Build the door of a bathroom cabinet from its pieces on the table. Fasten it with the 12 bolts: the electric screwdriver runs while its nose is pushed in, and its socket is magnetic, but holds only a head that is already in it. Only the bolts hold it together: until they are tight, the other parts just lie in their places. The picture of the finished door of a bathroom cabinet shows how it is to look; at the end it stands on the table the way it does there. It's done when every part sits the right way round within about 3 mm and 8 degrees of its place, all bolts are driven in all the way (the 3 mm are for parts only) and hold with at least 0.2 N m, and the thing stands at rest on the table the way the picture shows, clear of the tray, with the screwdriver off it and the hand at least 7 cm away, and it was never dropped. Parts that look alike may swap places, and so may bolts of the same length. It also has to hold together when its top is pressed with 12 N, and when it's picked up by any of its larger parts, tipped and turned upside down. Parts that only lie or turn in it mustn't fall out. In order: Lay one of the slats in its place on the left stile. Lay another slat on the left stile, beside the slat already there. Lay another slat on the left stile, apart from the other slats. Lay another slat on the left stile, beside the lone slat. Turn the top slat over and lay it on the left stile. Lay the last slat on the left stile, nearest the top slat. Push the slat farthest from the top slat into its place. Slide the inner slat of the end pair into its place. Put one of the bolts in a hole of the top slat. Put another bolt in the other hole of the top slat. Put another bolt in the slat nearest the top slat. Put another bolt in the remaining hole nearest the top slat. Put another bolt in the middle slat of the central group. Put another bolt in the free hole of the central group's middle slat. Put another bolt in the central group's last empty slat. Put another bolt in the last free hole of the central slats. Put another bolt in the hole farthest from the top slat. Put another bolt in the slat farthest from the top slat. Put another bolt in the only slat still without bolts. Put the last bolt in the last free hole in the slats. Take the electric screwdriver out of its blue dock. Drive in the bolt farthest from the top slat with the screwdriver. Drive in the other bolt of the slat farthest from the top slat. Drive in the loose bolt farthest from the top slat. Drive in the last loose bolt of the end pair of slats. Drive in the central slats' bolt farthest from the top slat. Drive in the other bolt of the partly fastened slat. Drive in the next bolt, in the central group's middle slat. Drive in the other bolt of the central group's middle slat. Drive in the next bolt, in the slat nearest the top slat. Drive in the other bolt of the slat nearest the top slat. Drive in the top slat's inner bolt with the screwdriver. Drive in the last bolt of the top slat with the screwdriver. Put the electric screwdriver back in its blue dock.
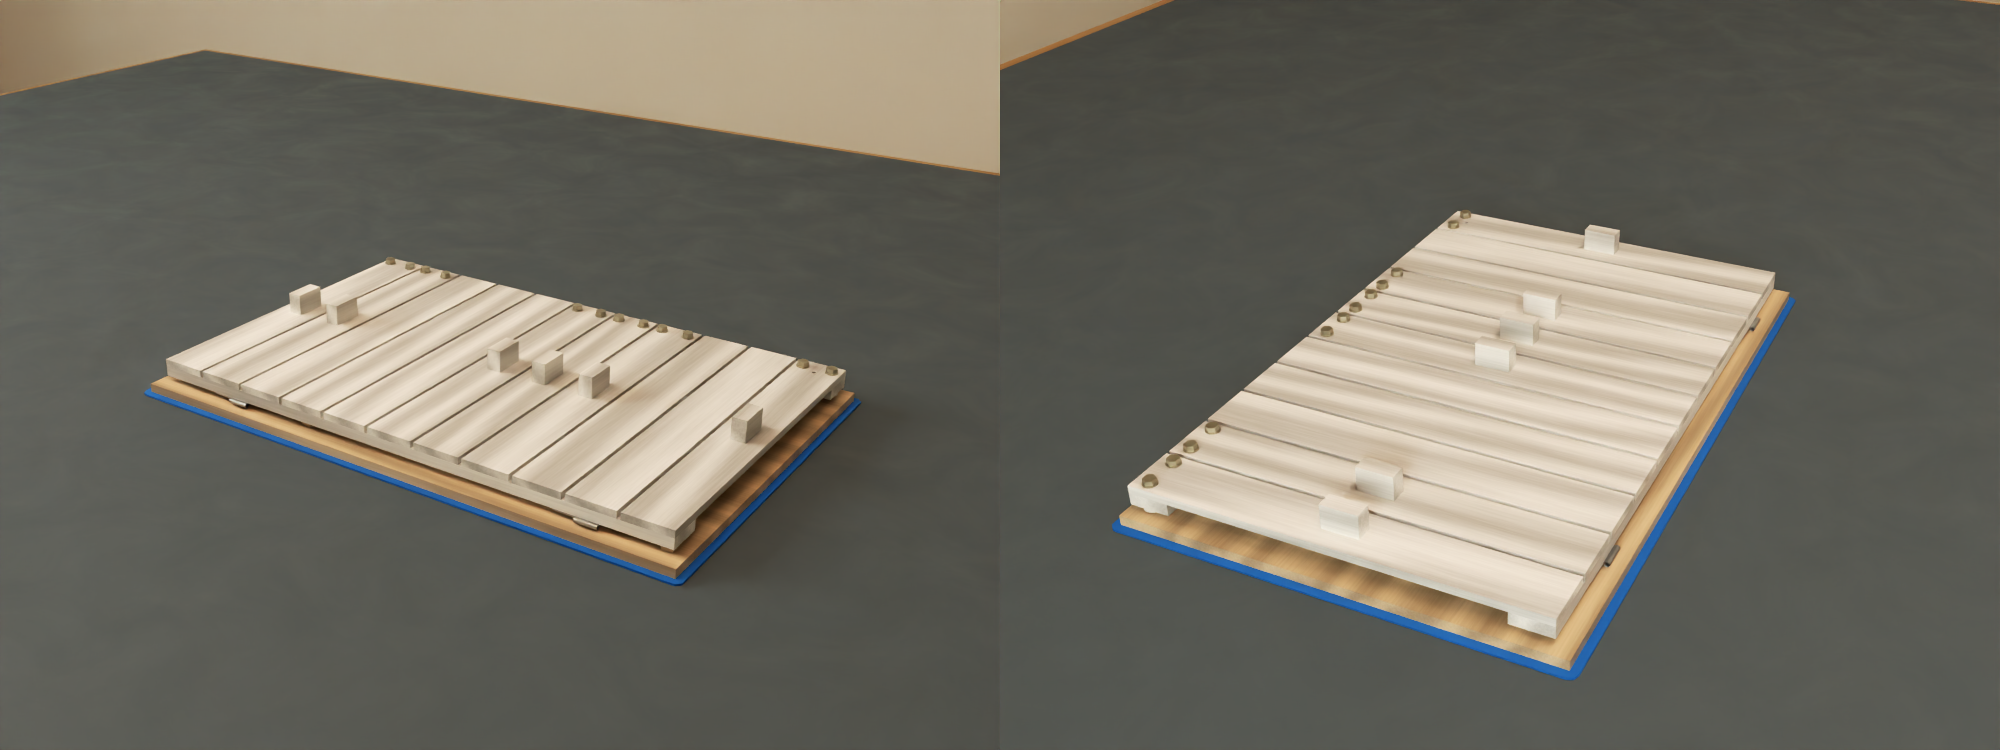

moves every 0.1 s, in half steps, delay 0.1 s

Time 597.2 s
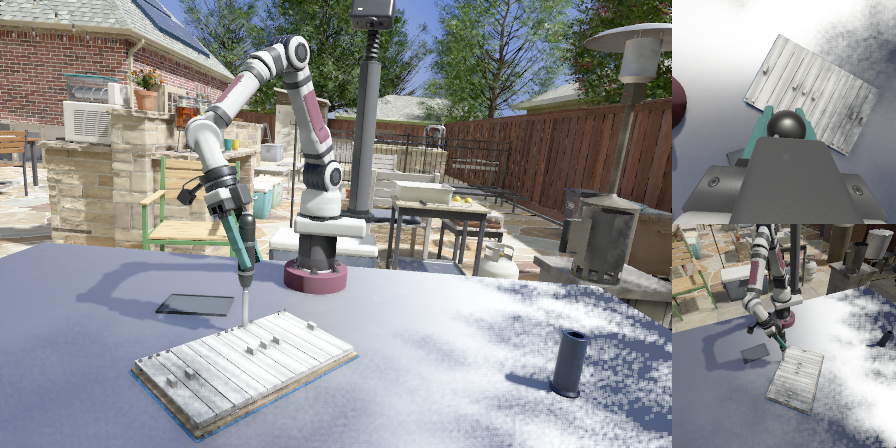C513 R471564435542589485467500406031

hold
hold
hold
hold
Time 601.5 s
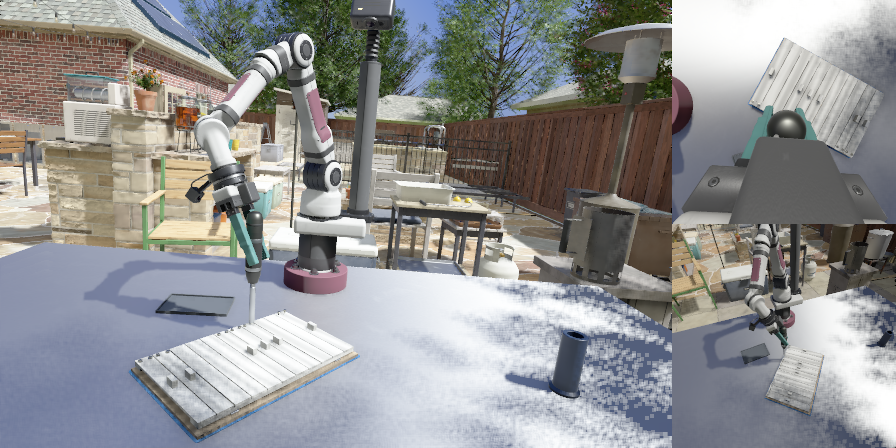C513 R474564438542589485467499406031

hold
hold
R502514499
hold
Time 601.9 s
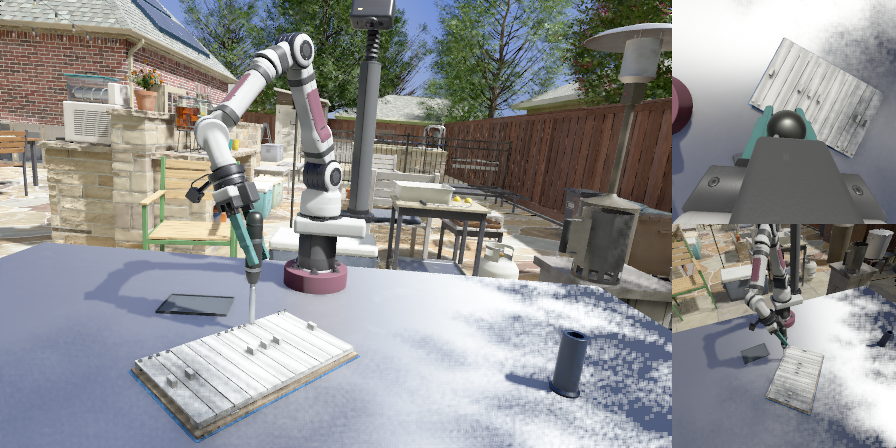C513 R474564438542589485467499406031

hold
hold
hold
hold
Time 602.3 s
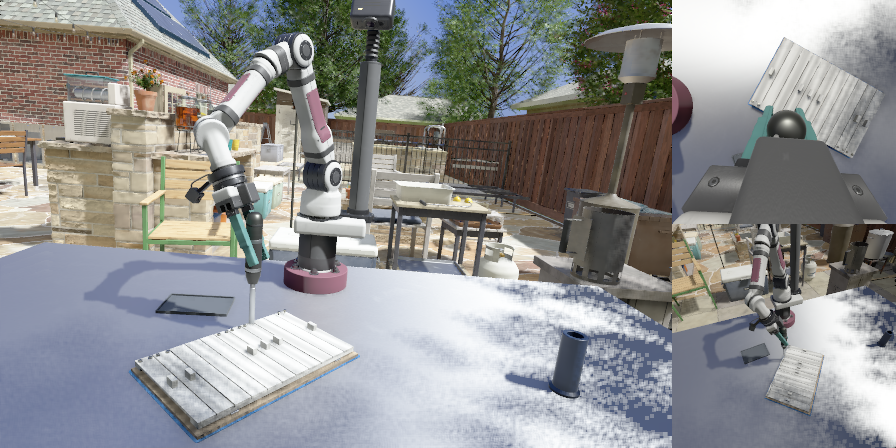C513 R473564438542589485467500406031

hold
hold
R501514502
hold
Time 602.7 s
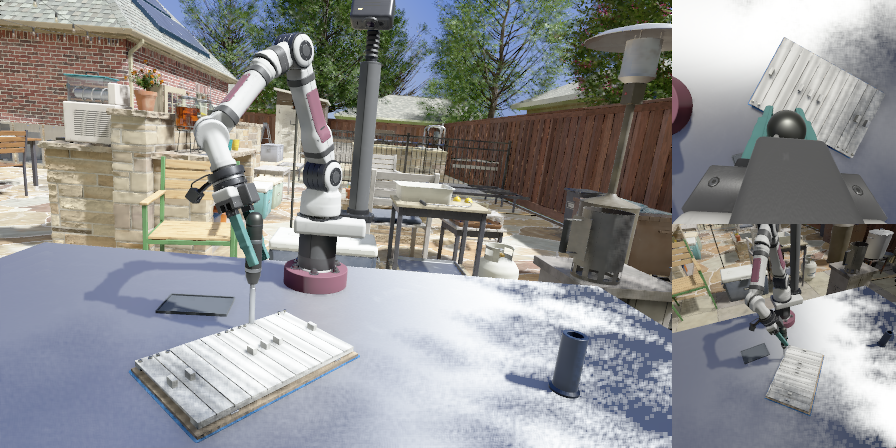C513 R473564438542590485467500406031

hold
R502514499
hold
hold
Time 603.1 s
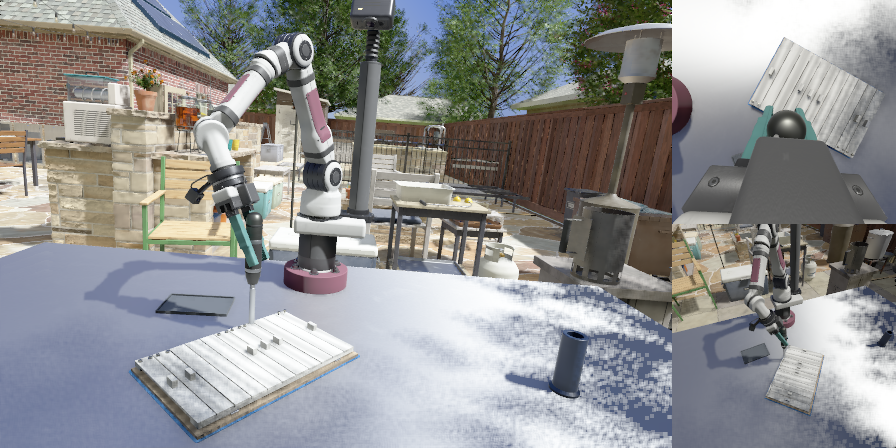C513 R473564438542589485467500406031

hold
hold
hold
hold
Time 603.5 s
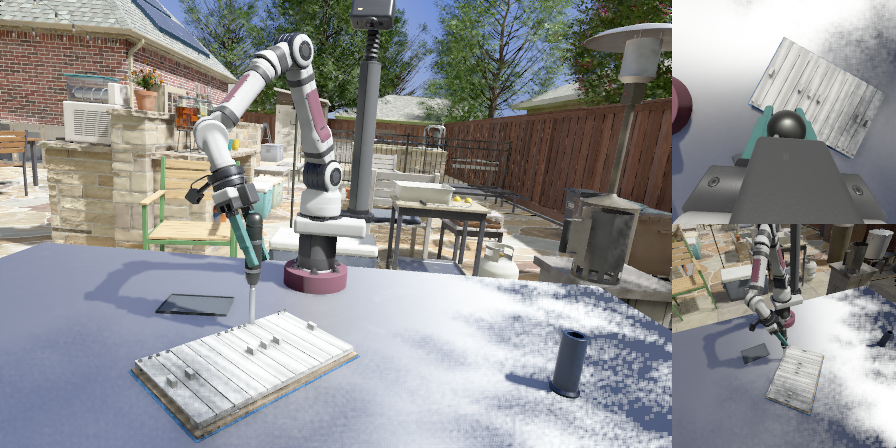C513 R473564438542589485467500406031

hold
hold
R500514500
hold
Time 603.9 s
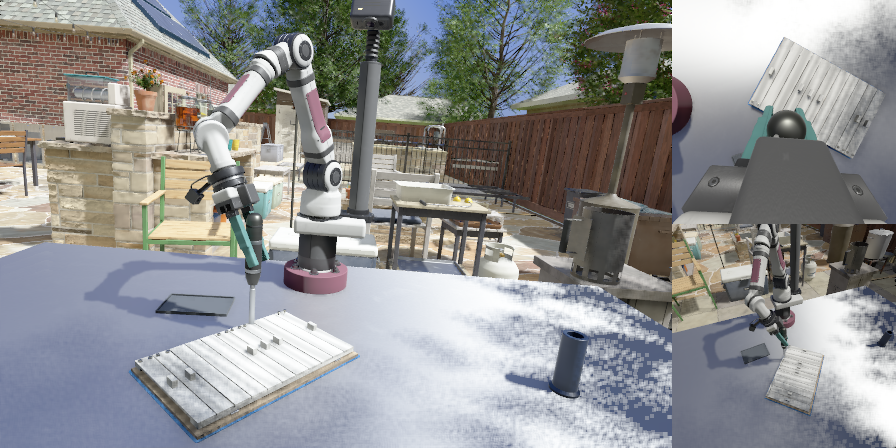C513 R473564438542589485467500406031

hold
hold
hold
hold
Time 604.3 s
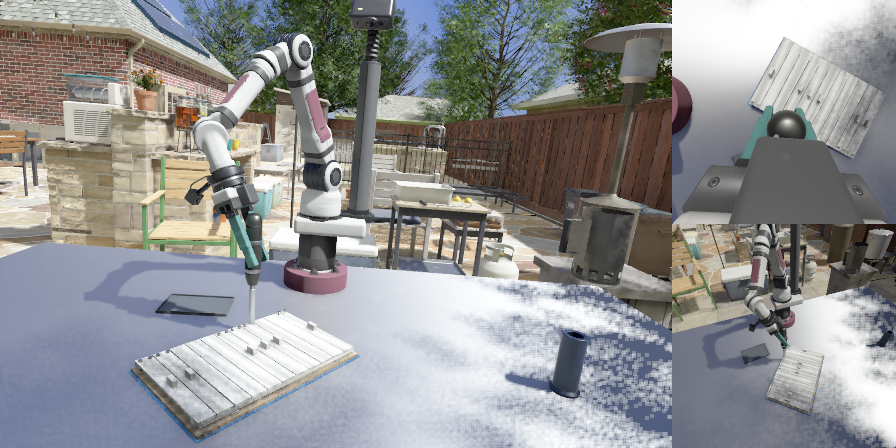C513 R473564438542589485467500406031

hold
hold
hold
hold
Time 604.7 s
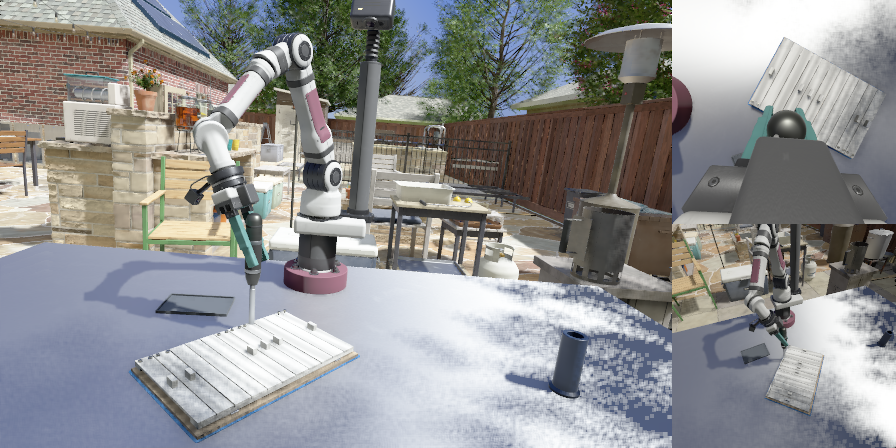C513 R473564438542589485467500406031

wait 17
R503508501
R503502501
R503490501
R503476501
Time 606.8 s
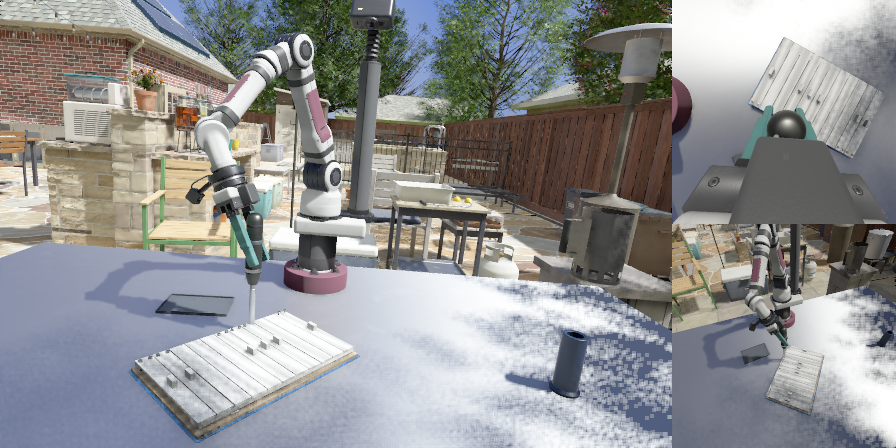C513 R474564438542590485467499406031

R509472509500498500500
R517474519500496500500
R530482533500492500500
R539490542499490498500
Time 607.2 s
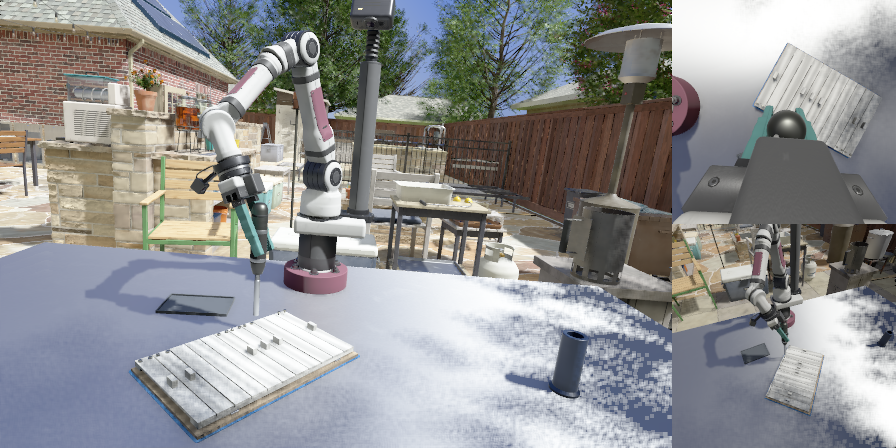C513 R476559440542590485468499405031

R540494545501488497500
R537498543502490499500
R527504532502492499500
R517510519
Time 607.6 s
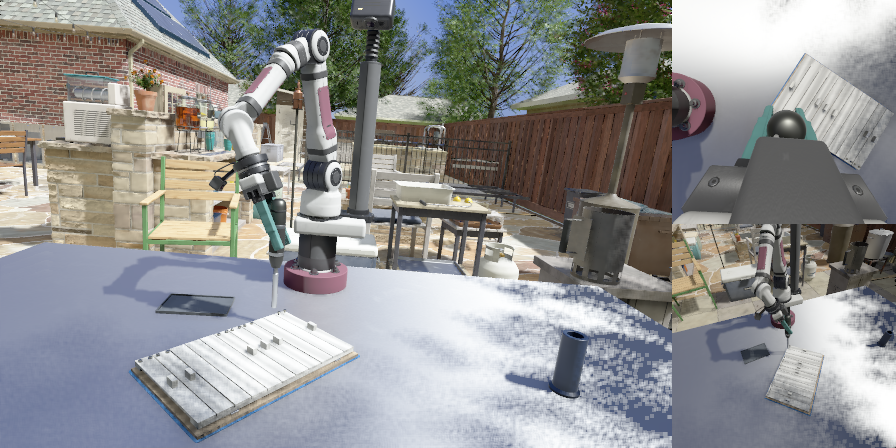C513 R484559450543590488476499403031

R508514507
R502516504500498500500
R500514500
R500512500
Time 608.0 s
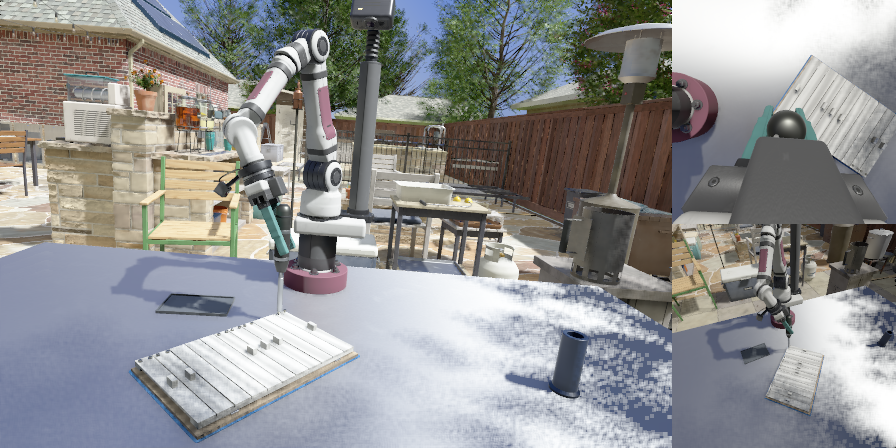C513 R485562451544589489477500403031

R500512500
R501516502
R501514502
R500510500
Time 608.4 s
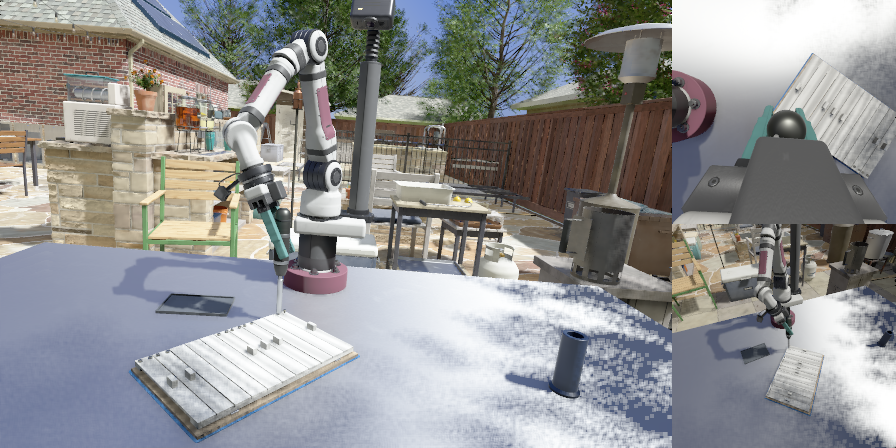C513 R485563451544589489477499403031

hold
hold
hold
R502512499
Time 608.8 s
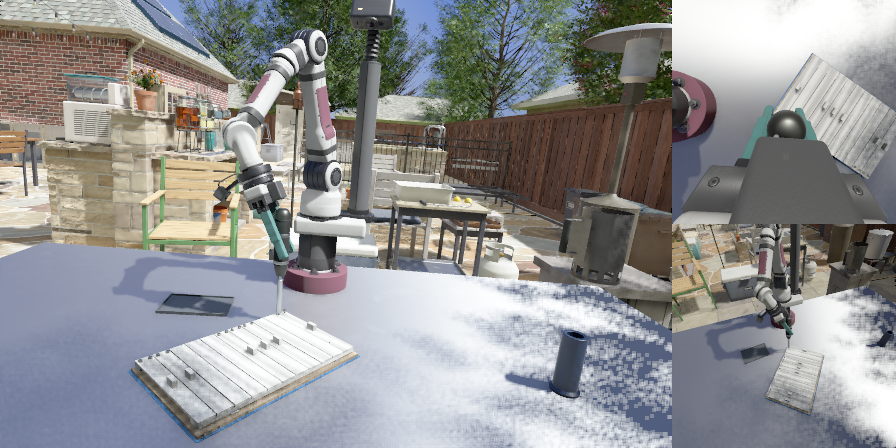C513 R485563451544589489477500403031

hold
hold
hold
hold
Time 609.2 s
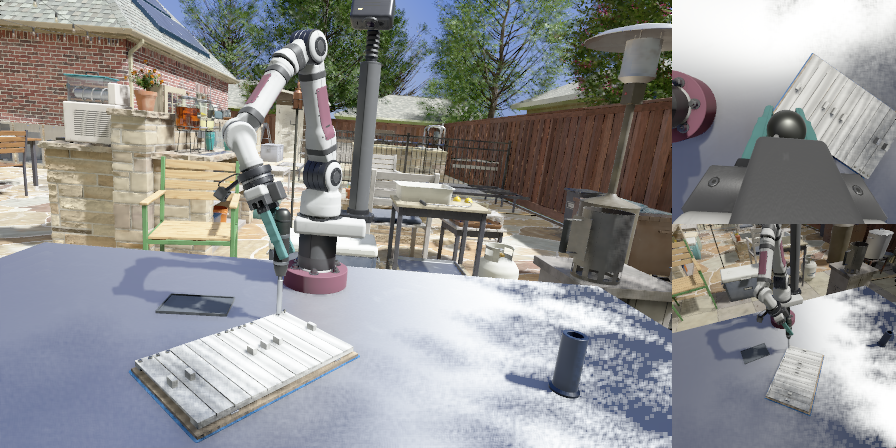C513 R485564451544589489477500403031

hold
hold
hold
hold
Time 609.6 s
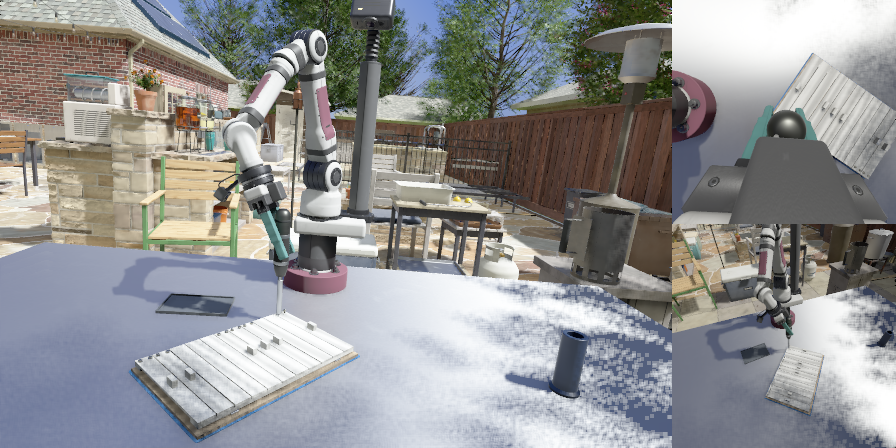C513 R485564451544589489477500403031

hold
hold
hold
R500510500
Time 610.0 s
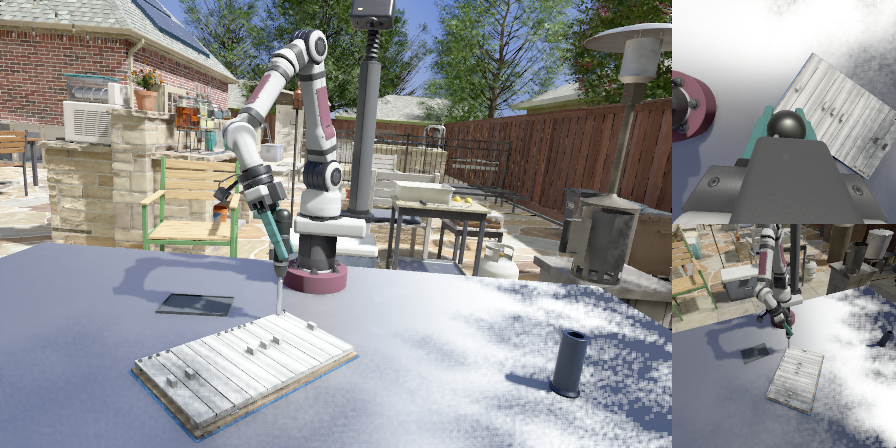C513 R485564451544589489477500403031

hold
R502510499
hold
R500512500
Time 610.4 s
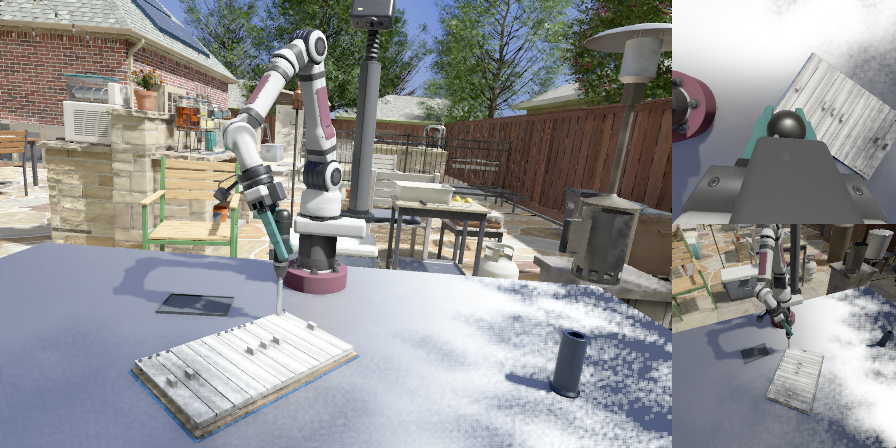C513 R485564451544589489477500403031

hold
hold
hold
hold
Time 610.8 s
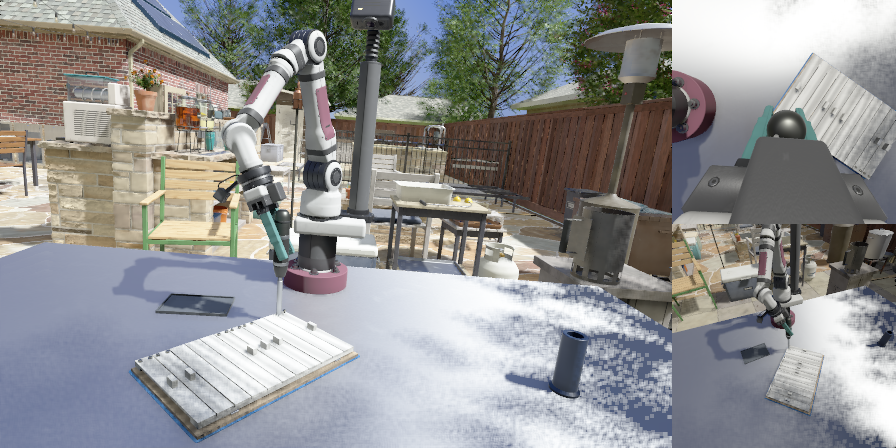C513 R485564451544589489477500403031

hold
hold
hold
hold
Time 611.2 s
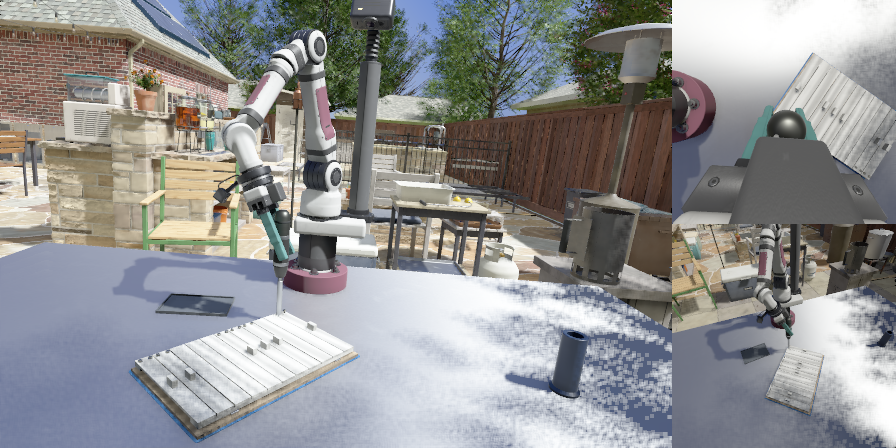C513 R485564451544589489477500403031

R503510501
hold
hold
R500510500
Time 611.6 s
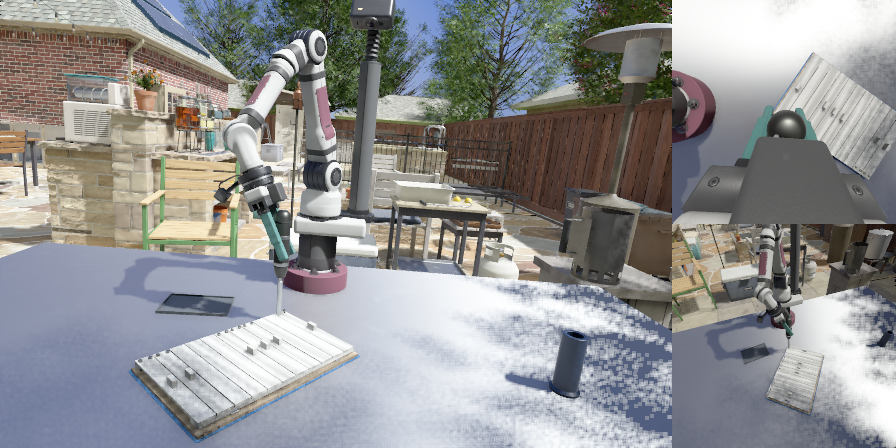C513 R485564451544589489477499403031

hold
hold
hold
hold
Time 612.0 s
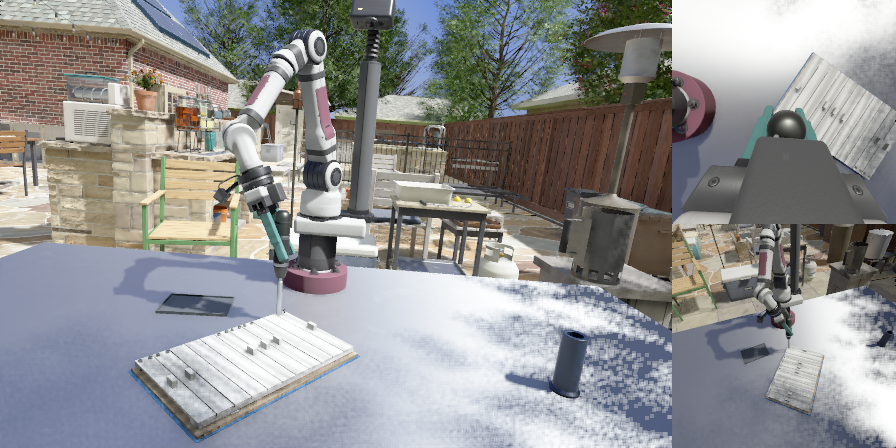C513 R485564451544589489477500403031

hold
hold
hold
hold
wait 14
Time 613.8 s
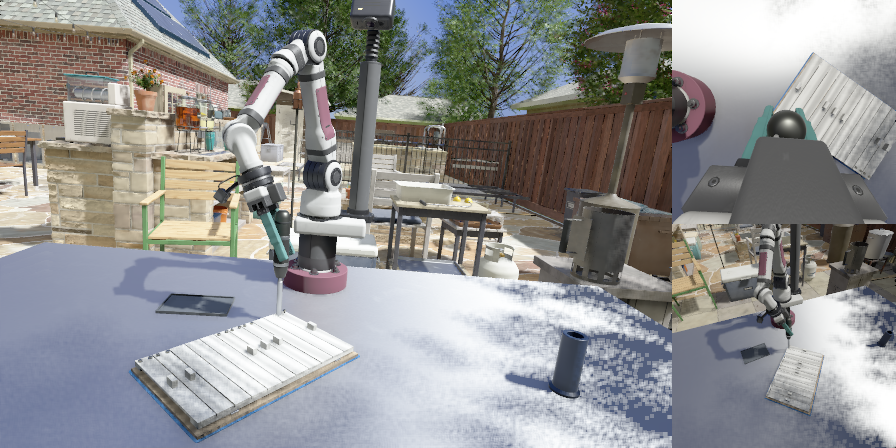C513 R485564451544589489477500403031

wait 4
R502506499
R502500499
R503490501
R501478502
R504474505
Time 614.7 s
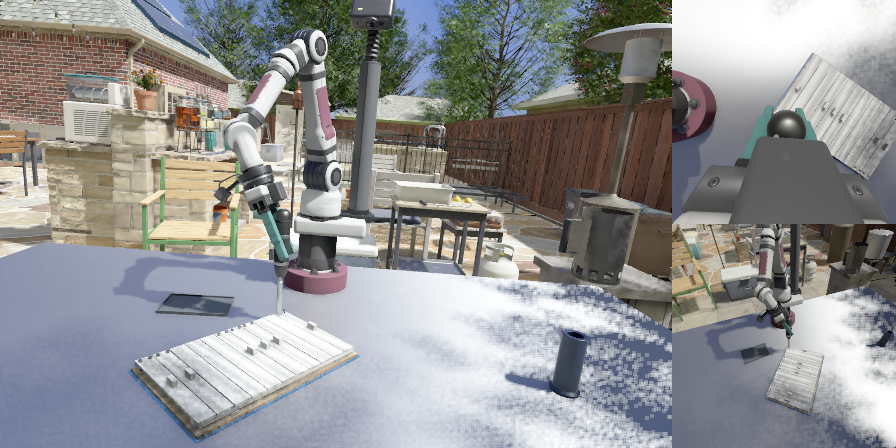C513 R485563451543589489477500403031

R509476509
R513488514500500500500
R512500512
R509508509
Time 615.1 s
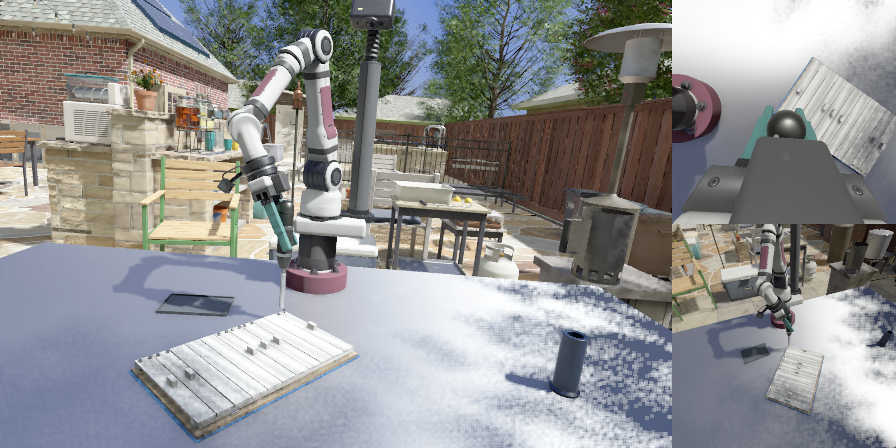C513 R487560453543589489477499403031

R504514505
R501514502
R500512500
R500514500
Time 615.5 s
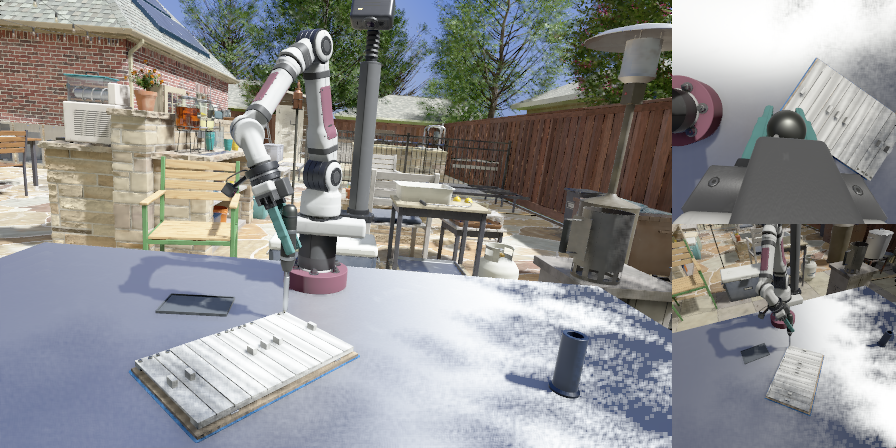C513 R488562454544589489477500403031

R500518500
R500518500
hold
hold
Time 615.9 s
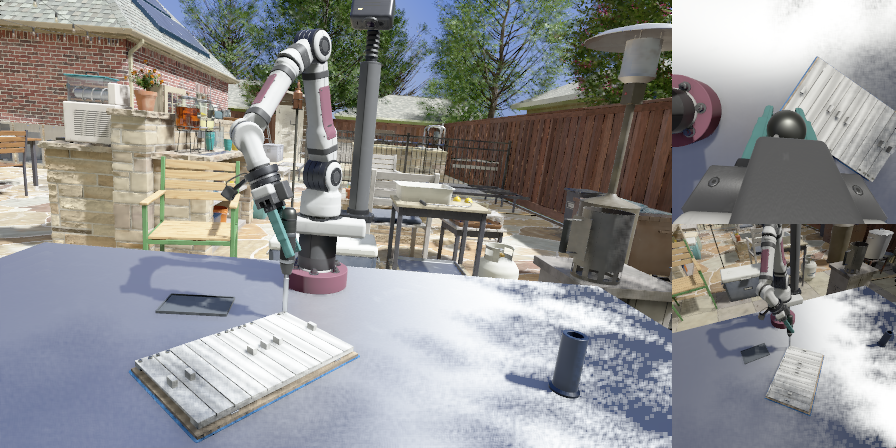C513 R488563454544589489477500403031

R503514501
hold
hold
hold
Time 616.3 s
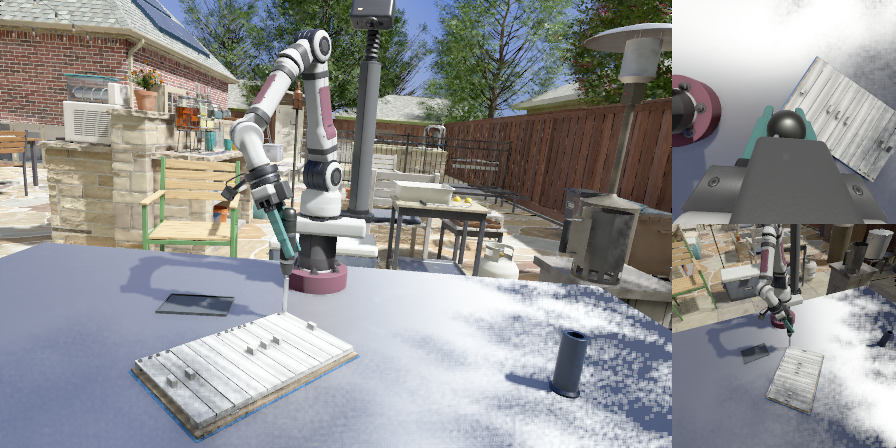C513 R488563454544589489477499403031

R500514500
hold
hold
R503514501
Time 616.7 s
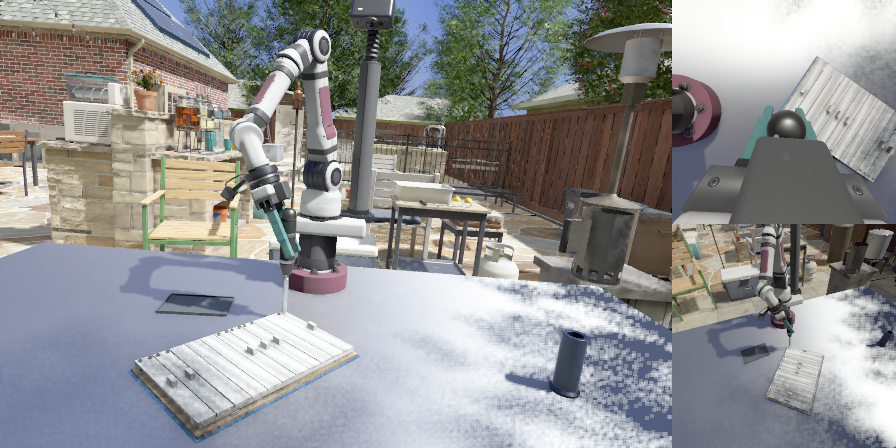C513 R488564454544589489477500403031

hold
hold
hold
hold
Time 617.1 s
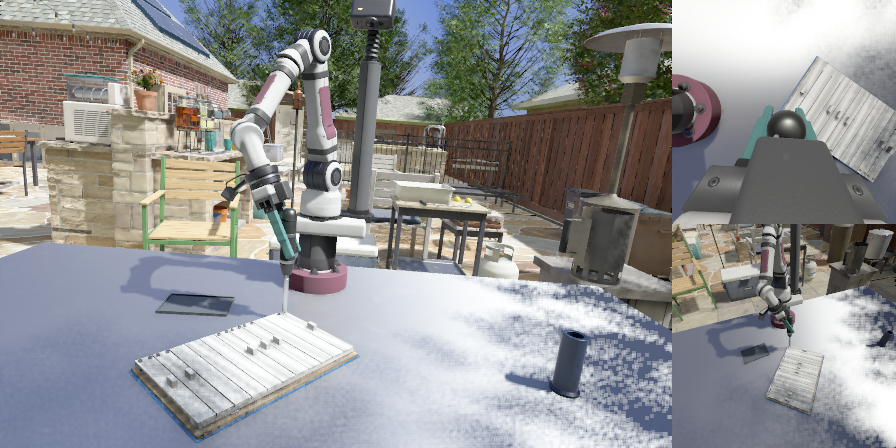C513 R488564454544589489477499403031

R500514500
hold
hold
hold
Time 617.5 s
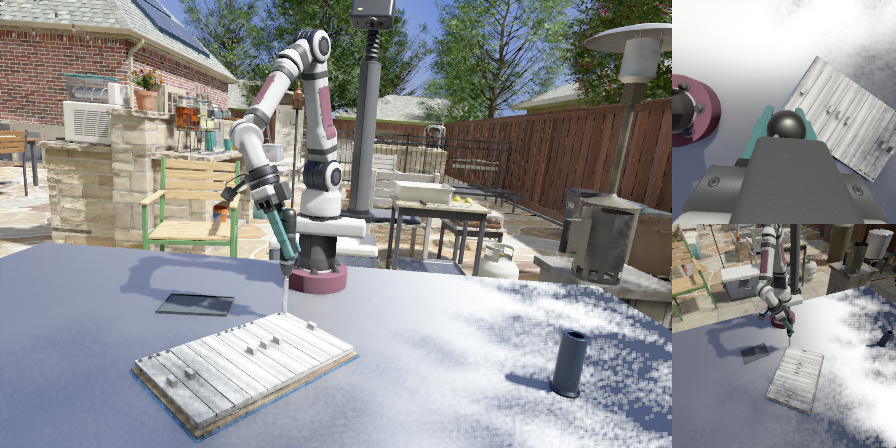C513 R488564454544589489477500403031

R503514501
hold
hold
hold
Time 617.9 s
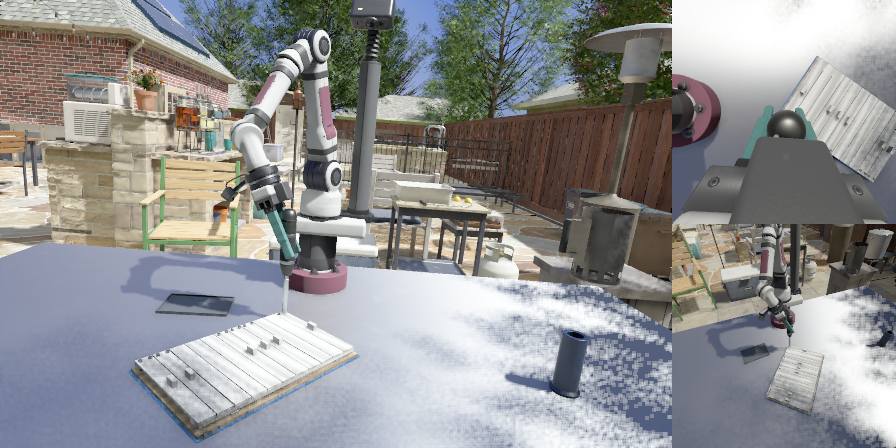C513 R488564454544589489477499403031

hold
hold
hold
R500514500
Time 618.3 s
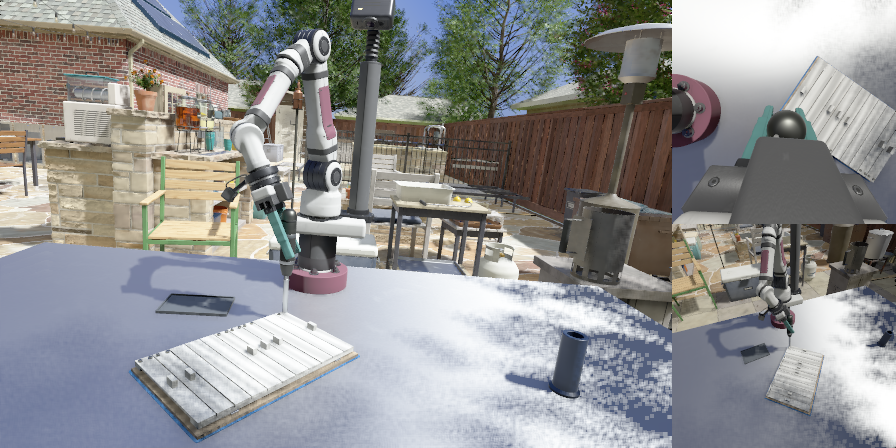C513 R488564454544589489477499403031

hold
hold
R503514501
hold
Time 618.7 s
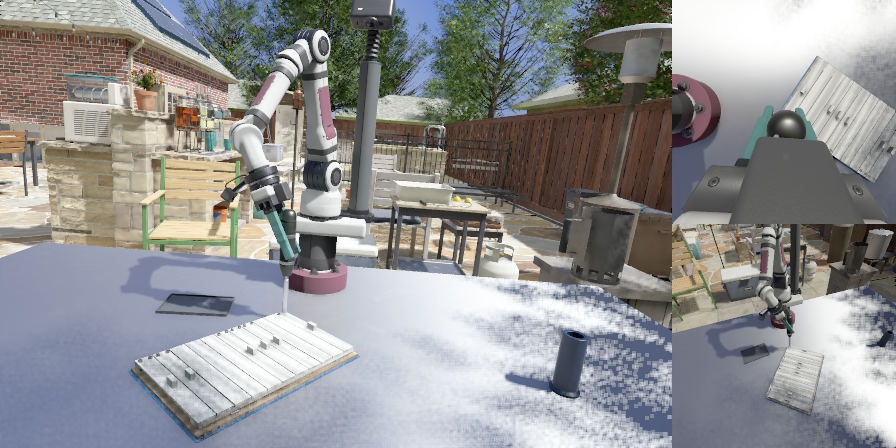C513 R488564454544589489477500403031

hold
hold
hold
hold
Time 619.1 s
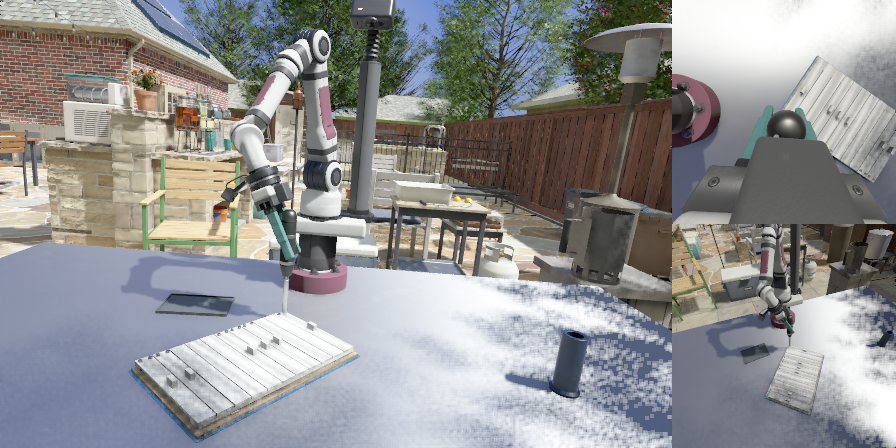C513 R488564454544589489477499403031

hold
hold
hold
hold
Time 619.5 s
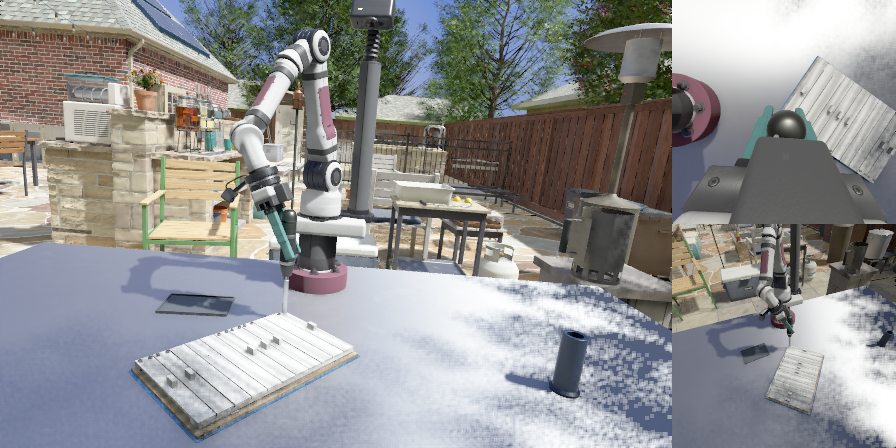C513 R488564454544589489478499403031

hold
hold
hold
hold
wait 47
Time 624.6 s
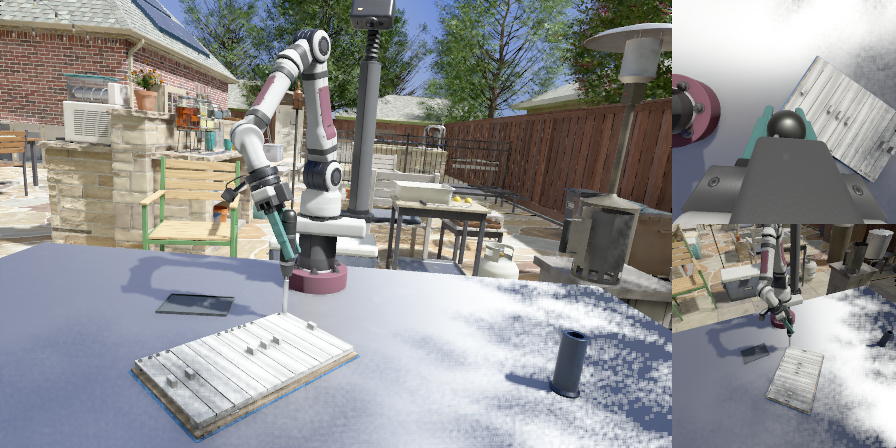C513 R488564454544589489477499403031

hold
hold
hold
hold
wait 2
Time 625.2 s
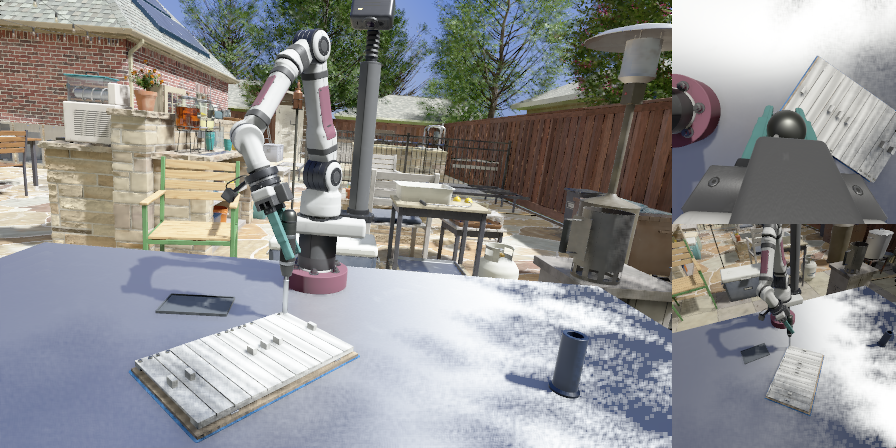C513 R488564454544589489477499403031

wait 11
R500506500
R502496499
R502484499
R506470499
R514456496500502500500
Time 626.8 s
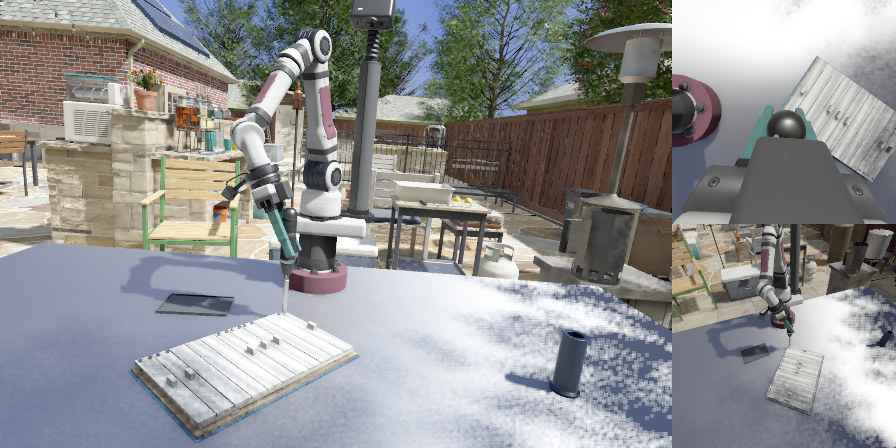C513 R488563454543590489477500403031

R530448489500506500500
R550450480500508500500
R573454472499512498500
R589460464499514498500
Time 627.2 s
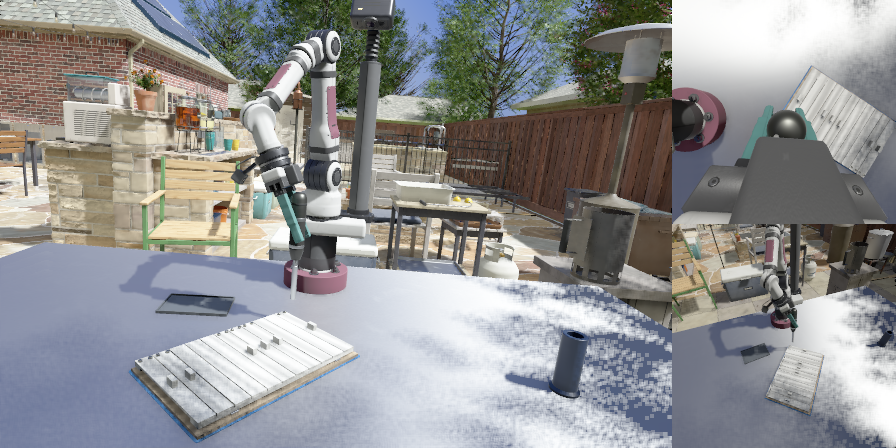C513 R494554452542590488473499404031

R598464460498516496500
R600466459498516496500
R600468459498518496500
R600470459498518496500
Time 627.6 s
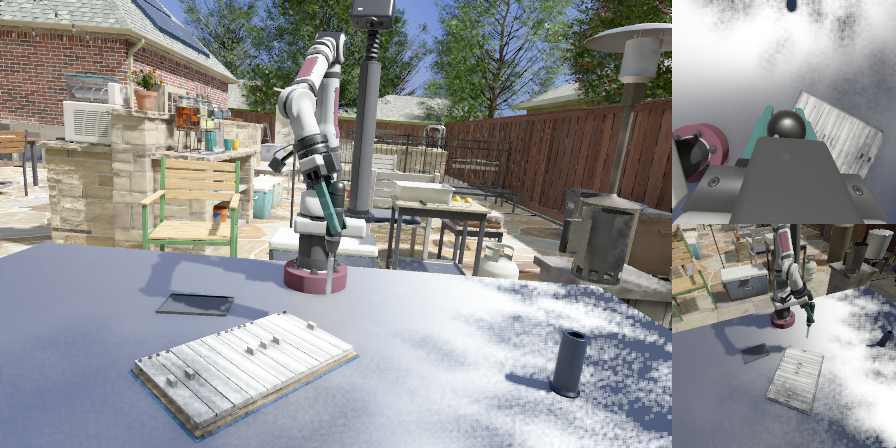C513 R513547444540590483463499407031

R600470459498516496500
R603470460498516496500
R605472459498516496500
R604474458498518496500
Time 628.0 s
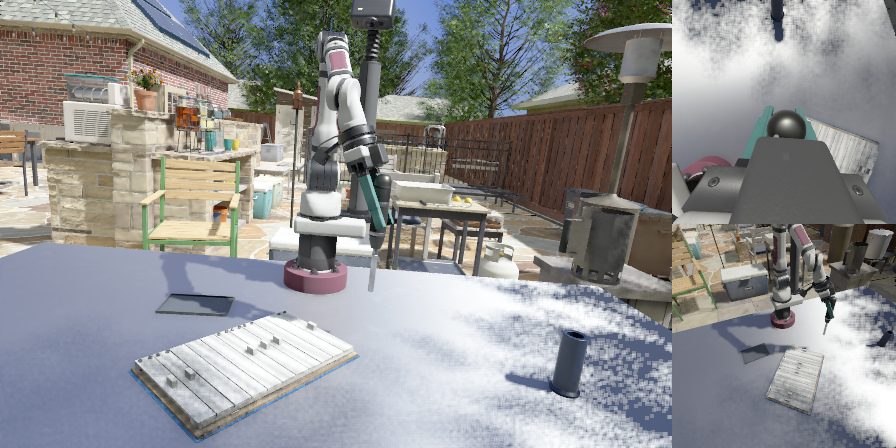C513 R533541436538590478453499412031

R603476456498518496500
R604476458498516496500
R604480458498516496500
R604482458498518496500
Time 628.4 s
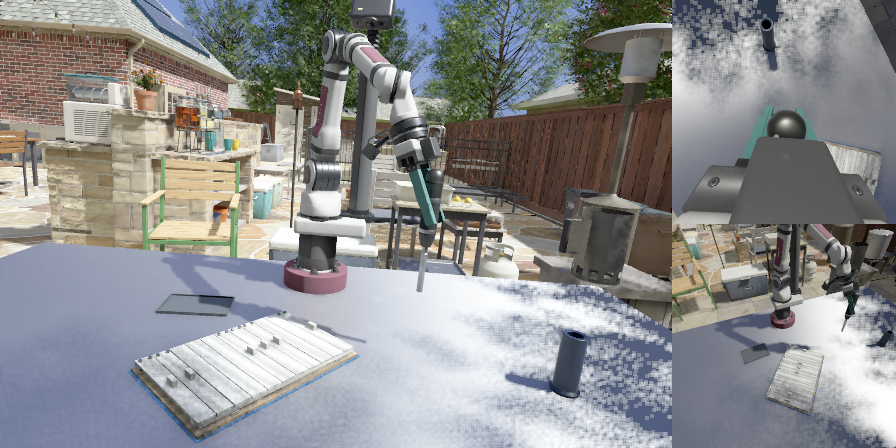C513 R554537427535590474442499418031

R604484458499518498500
R604484458499516498500
R606486457498516496500
R606490457498516496500
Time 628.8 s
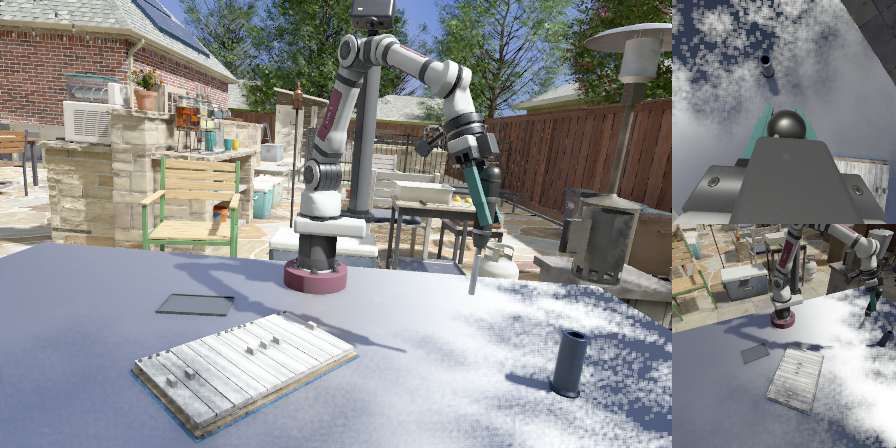C513 R578533418531590470432499427031

R606492457497518497500
R606494457497518497500
R599498462498516496500
R587506465498512496500
